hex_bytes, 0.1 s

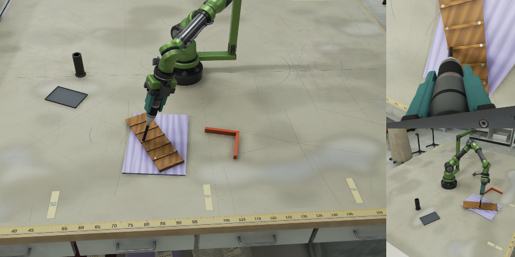R -115 909 1073, -28 96 -11, 83 29 48, 37. Camera 1079, 2 68 73, 100 -2 0

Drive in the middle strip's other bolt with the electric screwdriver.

7F783D7F786581A7FFFFF
